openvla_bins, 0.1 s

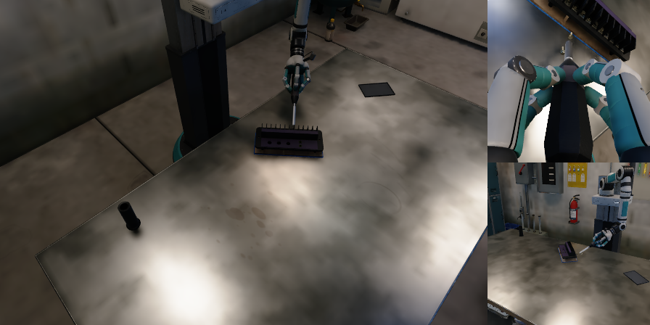R 226 -319 1408, -7 99 -12, -93 -2 36, 27, tips 0 -20 144, 19 -5 144, 11 18 145, -14 18 145, -21 -7 145. Base. Camera 973, -1 -65 -76

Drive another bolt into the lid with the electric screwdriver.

128 128 128 128 128 128 19 128 128 128 128 128 129 128 128 128 128 128 127 128 128 128 128 128 128
